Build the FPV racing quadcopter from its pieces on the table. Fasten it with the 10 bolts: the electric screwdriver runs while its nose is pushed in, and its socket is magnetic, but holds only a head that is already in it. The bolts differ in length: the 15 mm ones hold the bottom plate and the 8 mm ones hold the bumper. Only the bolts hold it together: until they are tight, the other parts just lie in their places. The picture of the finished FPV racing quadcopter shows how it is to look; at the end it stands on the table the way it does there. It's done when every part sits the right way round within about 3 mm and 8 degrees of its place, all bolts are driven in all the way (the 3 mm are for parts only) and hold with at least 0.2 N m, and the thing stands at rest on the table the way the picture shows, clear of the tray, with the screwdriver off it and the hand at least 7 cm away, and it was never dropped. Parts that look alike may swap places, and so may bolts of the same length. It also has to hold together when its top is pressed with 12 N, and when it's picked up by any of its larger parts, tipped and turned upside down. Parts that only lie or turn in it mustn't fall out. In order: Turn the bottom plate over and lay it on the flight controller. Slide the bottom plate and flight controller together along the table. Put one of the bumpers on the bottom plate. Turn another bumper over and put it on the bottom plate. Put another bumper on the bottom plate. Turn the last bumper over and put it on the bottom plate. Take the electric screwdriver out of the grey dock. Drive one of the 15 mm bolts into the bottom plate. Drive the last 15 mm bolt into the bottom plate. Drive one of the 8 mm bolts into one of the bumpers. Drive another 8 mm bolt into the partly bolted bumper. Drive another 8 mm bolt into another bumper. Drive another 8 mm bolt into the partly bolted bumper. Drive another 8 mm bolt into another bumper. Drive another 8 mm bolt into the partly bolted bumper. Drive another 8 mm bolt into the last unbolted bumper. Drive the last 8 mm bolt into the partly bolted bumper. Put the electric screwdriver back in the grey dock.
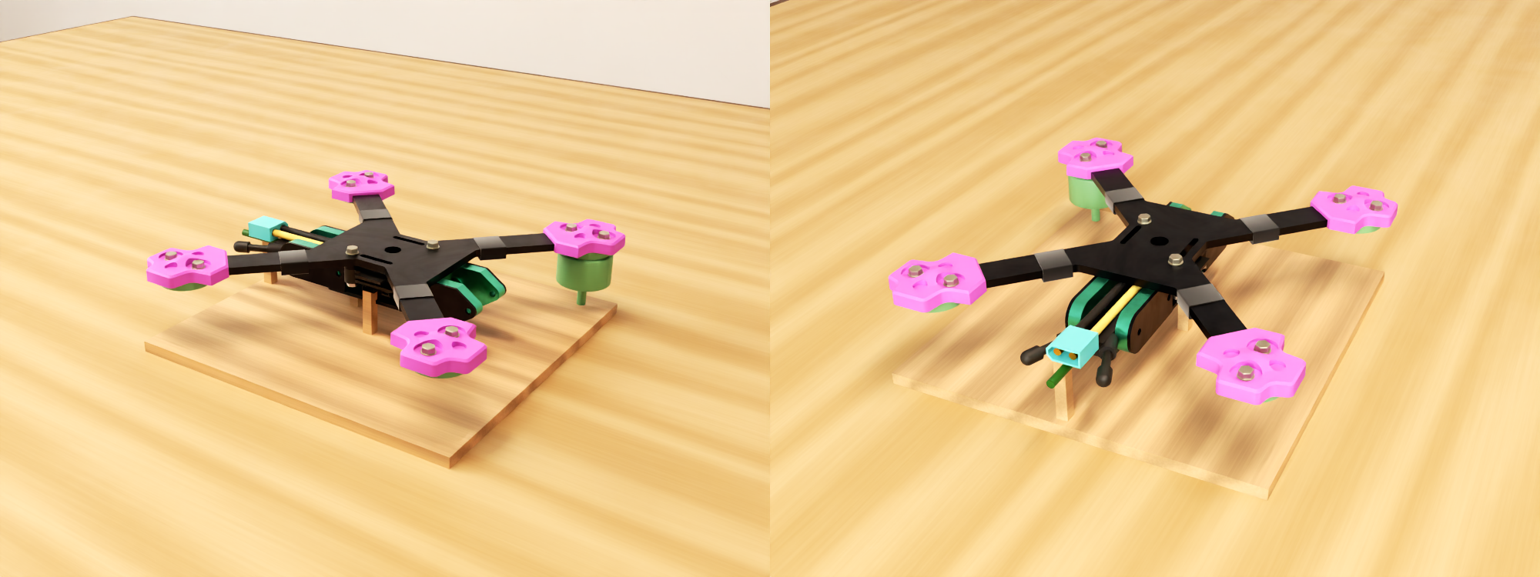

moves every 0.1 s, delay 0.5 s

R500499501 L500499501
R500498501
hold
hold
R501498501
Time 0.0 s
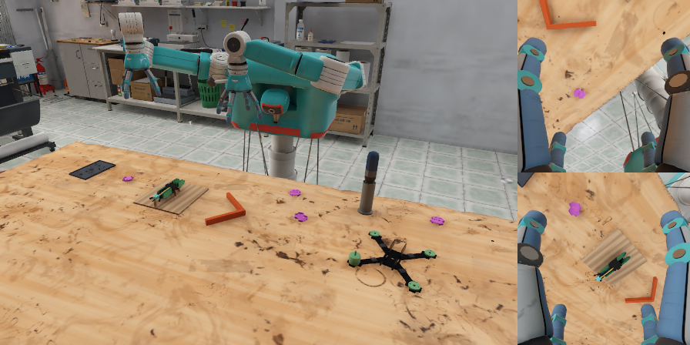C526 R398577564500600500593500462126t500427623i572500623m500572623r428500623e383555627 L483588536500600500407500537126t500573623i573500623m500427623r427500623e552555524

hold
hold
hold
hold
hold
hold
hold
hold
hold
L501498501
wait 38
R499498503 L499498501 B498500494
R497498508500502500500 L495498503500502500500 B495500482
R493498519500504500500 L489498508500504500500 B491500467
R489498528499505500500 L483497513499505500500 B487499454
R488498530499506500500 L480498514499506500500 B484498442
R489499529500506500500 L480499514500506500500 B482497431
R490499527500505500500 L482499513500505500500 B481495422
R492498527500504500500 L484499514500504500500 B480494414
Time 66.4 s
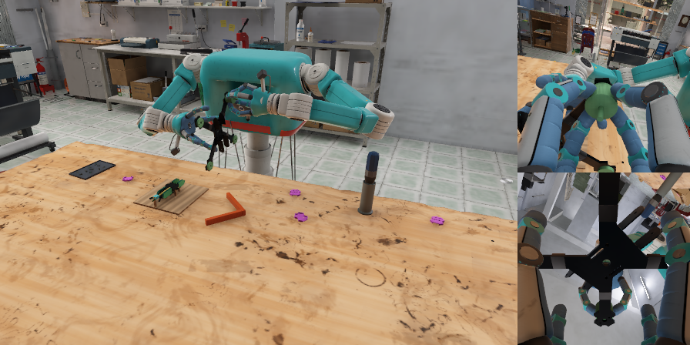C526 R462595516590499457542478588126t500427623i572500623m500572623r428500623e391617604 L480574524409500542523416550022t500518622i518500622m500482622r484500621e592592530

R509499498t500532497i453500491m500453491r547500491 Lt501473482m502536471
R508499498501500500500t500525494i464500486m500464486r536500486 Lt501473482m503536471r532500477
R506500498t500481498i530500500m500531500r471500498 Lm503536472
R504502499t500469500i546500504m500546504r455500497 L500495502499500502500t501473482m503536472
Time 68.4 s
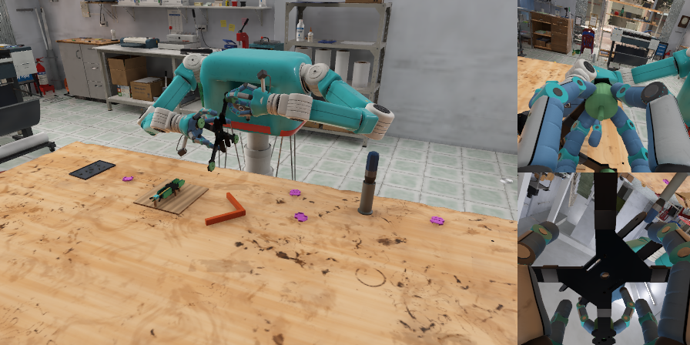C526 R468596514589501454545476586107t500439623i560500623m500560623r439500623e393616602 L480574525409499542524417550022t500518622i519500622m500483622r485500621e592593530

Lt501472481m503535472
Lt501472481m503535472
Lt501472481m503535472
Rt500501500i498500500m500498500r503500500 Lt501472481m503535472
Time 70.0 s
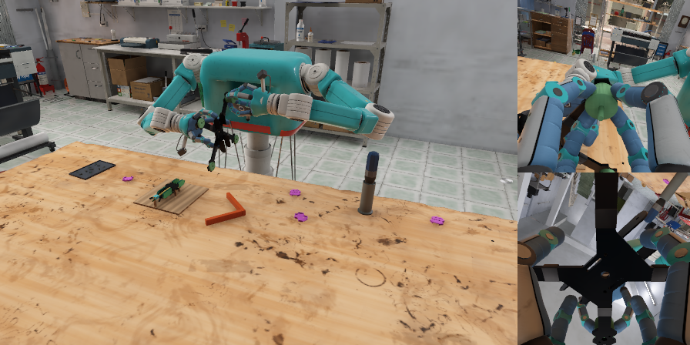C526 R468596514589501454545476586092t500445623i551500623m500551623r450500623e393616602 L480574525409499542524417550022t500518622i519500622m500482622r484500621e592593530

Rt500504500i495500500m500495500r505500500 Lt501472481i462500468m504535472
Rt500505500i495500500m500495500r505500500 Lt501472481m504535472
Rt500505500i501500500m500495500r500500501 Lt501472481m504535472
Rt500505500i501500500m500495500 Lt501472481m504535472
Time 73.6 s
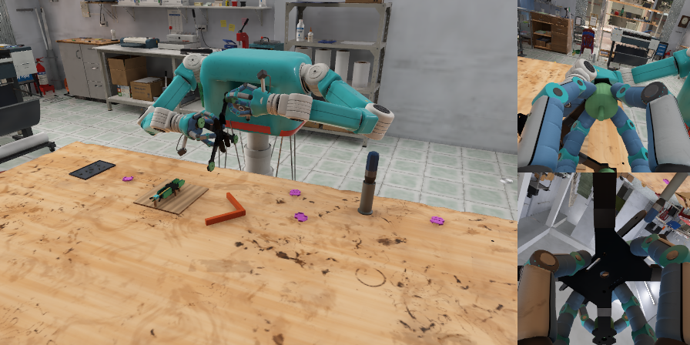C526 R468596514589501454545476586036t500475622i541500623m500524623r461500623e393616602 L480574525409499542524417550022t500518622i518500622m500482622r484500621e592593530

Ri481501496r518501496 Lt500501500i501500500m500499500r499500500
Ri481501496r518501496 Lt500502500i502500500m500498500r498500500
Ri481501496r518501495 L501497501500500500500t500503499i503500499m500497499r497500499
Ri481501496r518501495 Lt500506500i505500500m500495500r493500500
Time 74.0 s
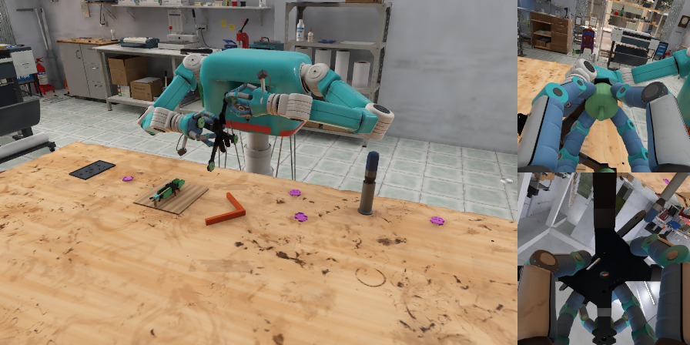C526 R468596514589501454545476586036t500475622i541500623m500524623r461500623e393616602 L480574525409499542524417550022t500518622i518500622m500482622r484500621e592593530

Ri481501495r518501495 L500498501t500510500i511500500m500488500r487500500
Ri481501496r518501496 Lt500509501i509500501m500488501r489500502
Ri481501496r518501496 Lt500506500m500493500r492500501
Ri481501496r518501496 Lm500498500
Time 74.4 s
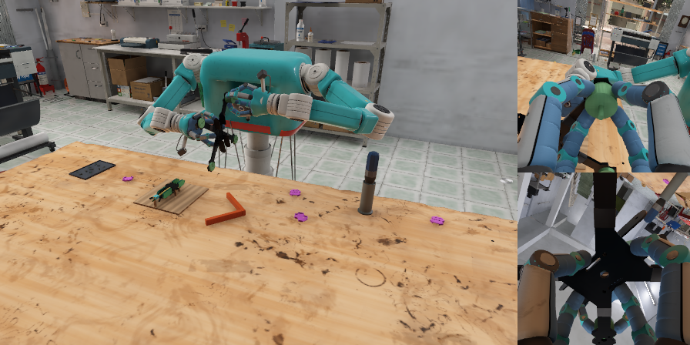C526 R468596514589501454545476586036t500475622i541500623m500524623r461500623e393616602 L480574525409500542524417550027t500520623i521500623m500480623r482500622e592593530

Ri481501496r518501496 Lt500501500r498500500
Ri481501496r518501496 L502499501
Ri481502496r518501496 L504499500
Ri481502496r518502496 L508499498
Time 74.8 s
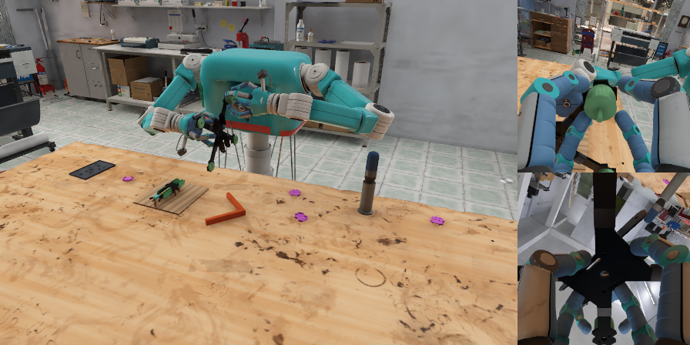C526 R468596514589501454545476586036t500475622i541500623m500524623r461500623e393616602 L480573525409500542524417550045t500529623i529500623m500470623r472500622e592593530

Ri481502496r518502496 L514499494e510496504
Ri481502496r518502496 L520498490
Ri481502496r518502496 L521498489
Ri481502496r518502496 L517498492
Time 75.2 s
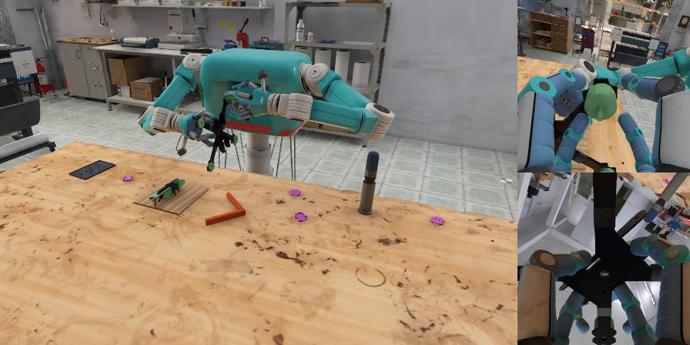C526 R468596514589501454545476586036t500475622i541500623m500524623r461500623e393616602 L480574524409500542524417550050t500532623i531500623m500468623r469500623e592593530

Ri481502496r518502496 L511498496
Ri481502496r518502496 L505499499
Ri481502496r518502496
Ri481502496r518502495
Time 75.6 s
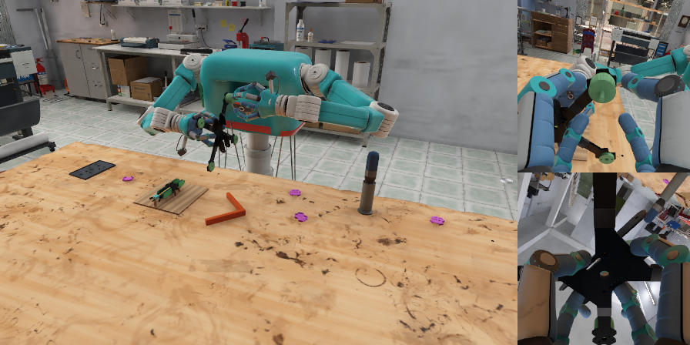C526 R468596514589501454545476586036t500475622i541500623m500524623r461500623e393616602 L488574520409500542524417550050t500532623i531500623m500468623r469500623e597592532

Ri481502496m500482493r518502495
Ri481502496r518502495
Ri481502496r518502496
Ri481502496r518502496
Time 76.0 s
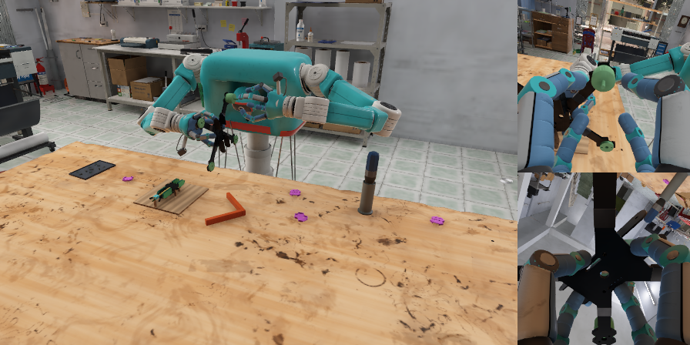C526 R468596514589501454545476586036t500475622i541500623m500524623r461500623e393616602 L490574519409500542524417550050t500532623i531500623m500468623r469500623e598592533

Ri481502496r518502496 Lt500504502i507500502m500496502r493500502
Ri481502496r518502495 Lt500516504i525500503m500484504r475500503
Ri481502496r518502495 Lt500530503i549500495m500470503r457500498
Ri481502496r518502495 Lt500535498i554500486m500465499r449500489
Ri481502496r518502495 Lt500526496i542500483m500473496r458500483
Ri481502496r518502496 Lm500485496
Ri481502496r518502496 Li510500492r489500491
Ri481503496r518502496
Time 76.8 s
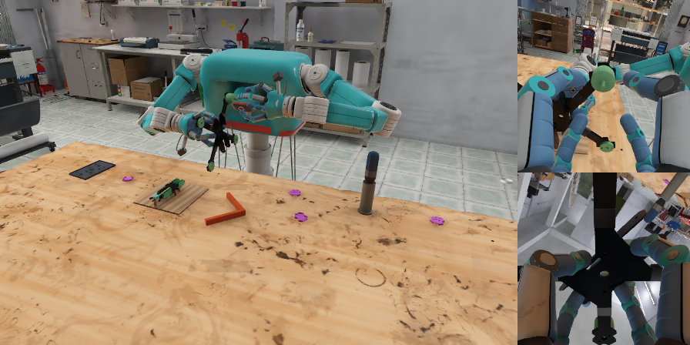C526 R468596514589501454545476586036t500475622i541500623m500524623r461500623e393616602 L490574519409500542524417550060t500537625i539500625m500464625r461500625e598592533

Ri481503496r518503495
Ri481503496r518503495 Lm500499500r495500496
Rt500510496i481503496r518503495
Ri481503496r518503495 Lr495500496
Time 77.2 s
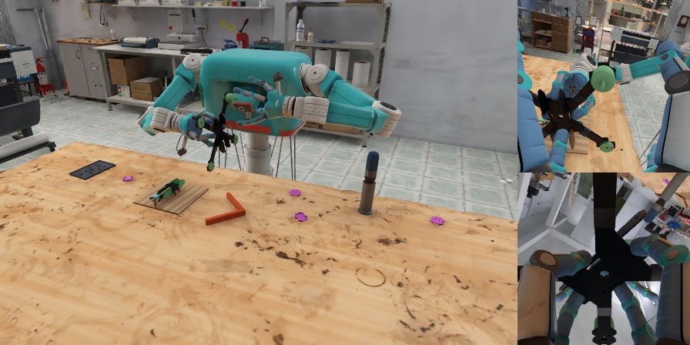C526 R468596514589501454545476586036t500475622i541500623m500524623r462500623e393616602 L490574519409500542524417550126t500571624i593500612m500430624r410500614e598592533

Ri481503496r518503495
Ri481503496r518503495
Ri481503496r518503495
Ri481503496r518503495
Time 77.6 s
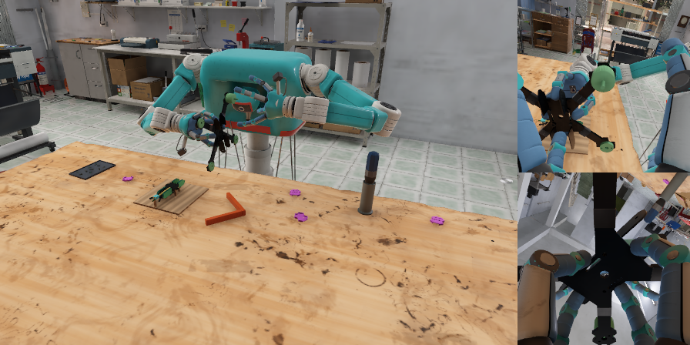C526 R468596514589501454545476586036t500475622i541500623m500524623r461500623e393616602 L490574519409500542524417550126t500573623i596500608m500427623r408500612e598592533

Ri481503496r518503495
Ri481503496r518503495
Ri481503496r518503495
Ri481503496r518503495
Ri481503496r518503495
Ri481503496r518503495
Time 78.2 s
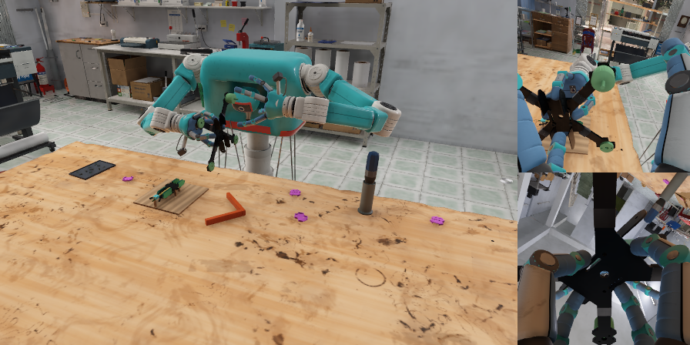C526 R468596514589501454545476586036t500475622i541500623m500524623r462500623e393616602 L490574519409500542524417550126t500573623i596500608m500427623r405500609e598592533

Ri481503496r518503495
Ri481503496r518503495
Ri481503496r518503495
Ri481503495r518503495
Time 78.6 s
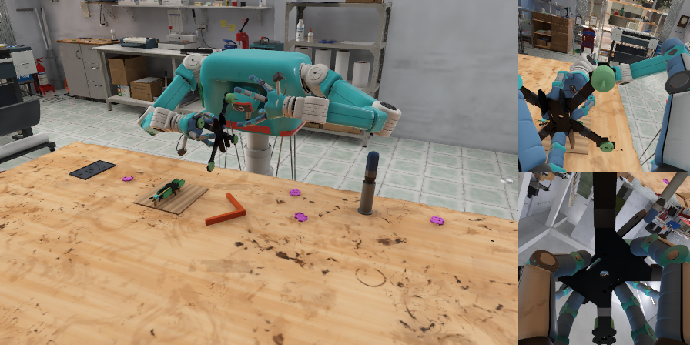C526 R468596514589501454545476586036t500475622i541500623m500524623r462500623e393616602 L490574519409500542524417550126t500573623i596500608m500427623r405500609e598592533

Ri481503495r518503495
Ri481503495r518503495
Ri481503496r518503495
Ri481503496r518503495
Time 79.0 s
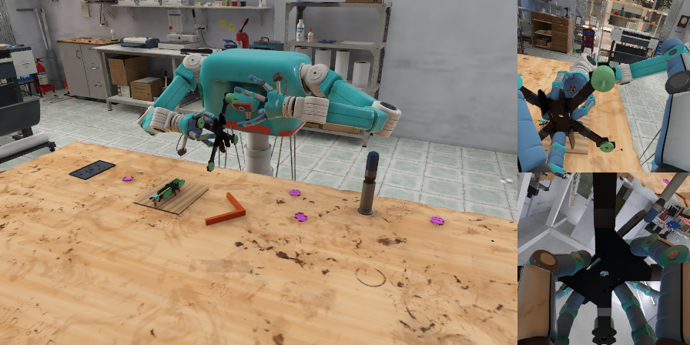C526 R468596514589501454545476586036t500475622i541500623m500524623r462500623e393616602 L490574519409500542524417550126t500573623i596500608m500427623r405500609e598592533

Ri481503496r518503495
R500498501i481503496r518503495 L501498501t500497500m500503500
R498500502498500503500i481503496r518503495 L507499500500500498500t500489500m500511500
R495502503496500508500i481503496r518503495 L515501498501500495500t500488500m500512500
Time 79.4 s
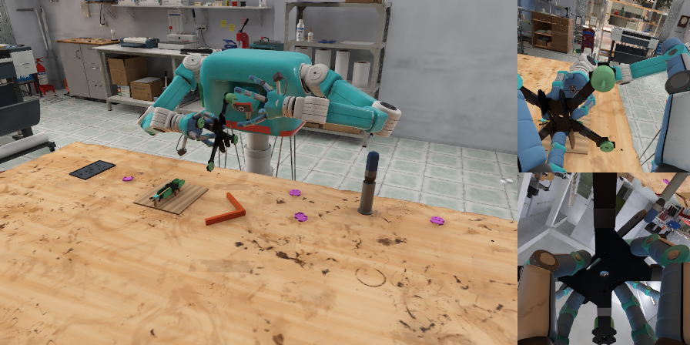C526 R468596514589501454545476586036t500475622i541500623m500524623r462500623e393616602 L490574519409500542524417550126t500573623i596500608m500427623r405500609e598592533

R491506505494499515500i481503496r518503495 L528502496502499490500t500489500m500511500
R486510507491497521500i481503496r518503495 L539502494503499485500t500493500m500511500
R484513508490496525500i481503496r518503495 L547500492504499482500t500494500m500511500
R483515508489495528500i481503496r518503495 L550499490504498481500t500495500m500511500
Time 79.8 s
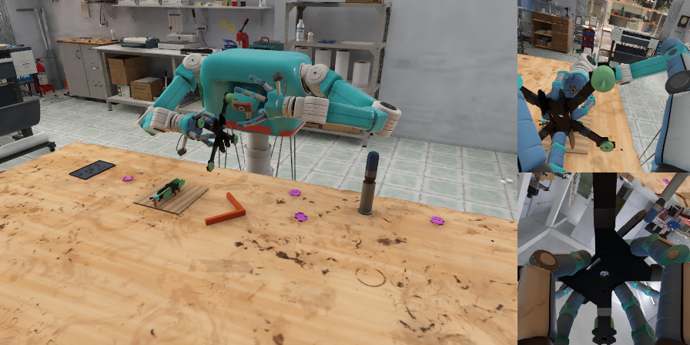C526 R468596514589501454545476586036t500475622i541500623m500524623r462500623e393616602 L490574519409500542524417550126t500572623i596500608m500428623r405500609e598592533

R482515507489493528500i481503496r518503495 L551497490504497481500t500495500m500511500
R481515507490491528500i481503496r518503495 L552495492503497481500t500494500m500512497e518463520
R481515507491489527500i481504496r518503495 L552494492503497481500t500492500m500512494
R482514507491488527500i481504496m500481492r518503495 L552494492503496481500t500492499m500512490
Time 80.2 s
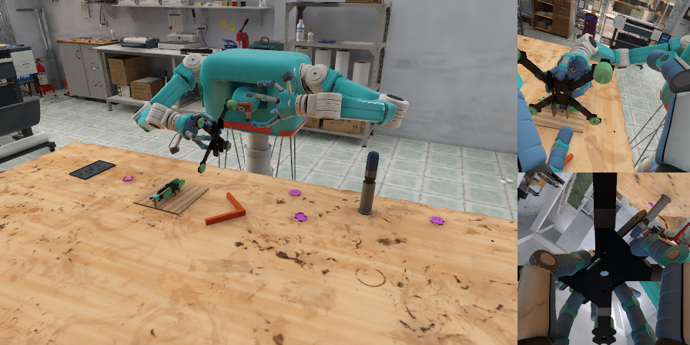C526 R464600516588515455547494588036t500475622i541500623m500524623r462500623e387612603 L501576517410511542511413548103t500558623i596500608m500442623r405500609e606584537

R483515507492486526500i481504496r518504495 L552495492503495481500t500492498m500506494
R483514507493485526500i481504496r518504495 L552494491502494481500t500493496m500504495
R482514508494484525500i481504496r518504495e498485494 L551495492502493481500t500491493m500503496
R482515508495483525500i481504496r518504495 L551496492502493481500t500490491
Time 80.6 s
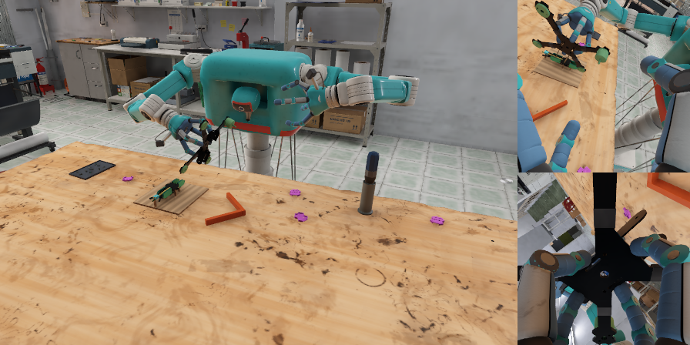C526 R456608519580544459533525591036t500475622i541500623m500524623r461500623e380602603 L523576513414534539484411542083t500552624i596500608m500455623r405500609e616569546

R482516507496481524500i481504496r518504495 L550497491502493482500t500489495i499500501m500506498
R483514506497480523500i481504496r518504495 L549497489501492482500t500488497i497500503m500516493r502500501
R484515506499480523500i481504496r518504495 L550499489500491482500t500483494i495500504m500524486r504500503
R484515506501479523500i481504496r518504495 L551501490500491482500t500486492i495500504r506500505
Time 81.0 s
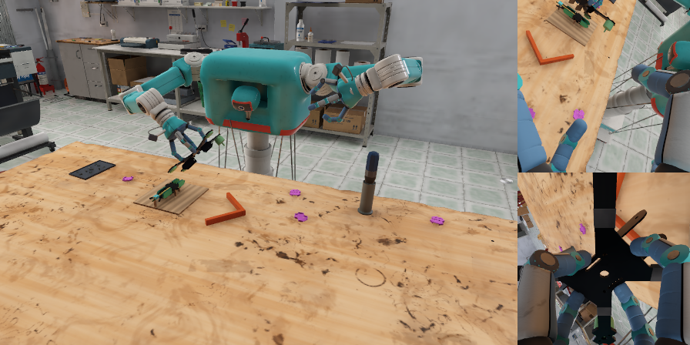C526 R446617522563571468496545589036t500475622i541500623m500524623r461500623e378592601 L549574508426557534453419535060t500541621i596500608m500467614r405500609e620556555

R483515506502478521500t500509497i487500497m500486494r513500497 L551504491499491482500t500508500i502500498m500488505r497500497
R482515506503478520500t500507499i493500499m500492498r507500500 L549507492499491483500t500513503r492500493
R503496500500504497500t500506499i495500499r505500500 L492497503500502503500r492500493 B500500500
Rt500505499i495500499m500495499r505500499 L471493506t500505500
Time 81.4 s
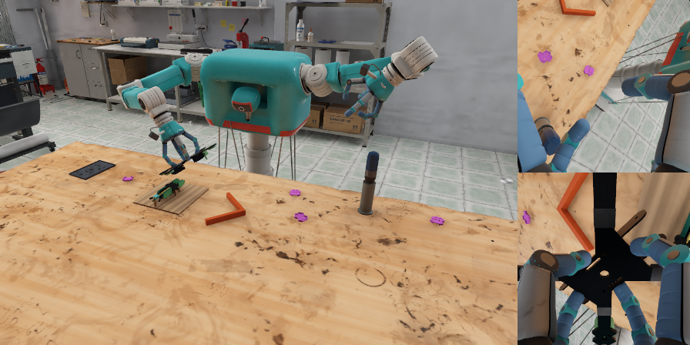C526 R439624525545586477461542582036t500475622i541500623m500524623r461500623e378588599 L568574504438573528432432527042t500529614i596500609m500473610r405500610e620553556

Rt500505499i495500499m500495499r505500499
Rm500495499r505500499
Rt500505499i497500499m500494498 Lm500499500
Rt500506498i497500499m500493497r503500499
